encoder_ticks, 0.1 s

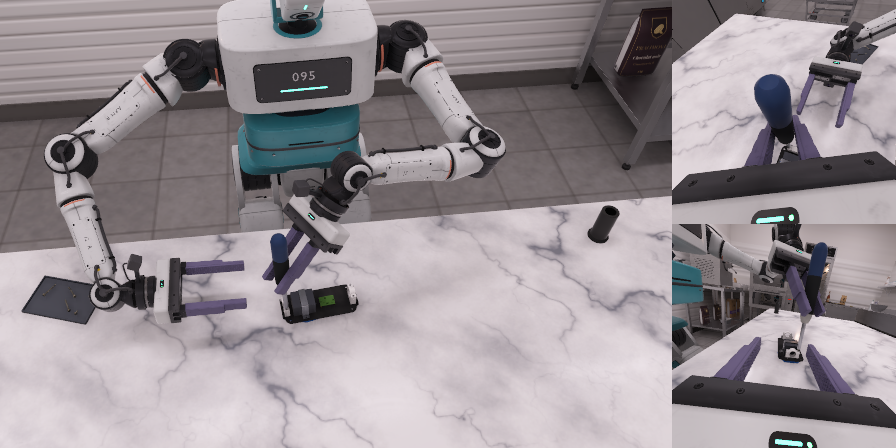R joints 54 59 -83 74 -7 73 -118, 454 -181 838, 1 100 -7, 100 -1 0, 85. L joints 74 21 -74 103 64 -60 19, 506 -106 906, 35 -61 -71, -87 -49 0, 31. Torso joints 276. Base. Camera 1164 -101 1821, -65 11 -76, 16 99 0
2666,2719,1105,2891,1966,2880,709,85,2893,2289,1210,3215,2775,1360,2267,31,276,0,0,2048

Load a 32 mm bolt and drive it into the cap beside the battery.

2666,2719,1105,2891,1966,2880,709,85,2891,2289,1210,3215,2774,1362,2267,0,276,0,0,2048
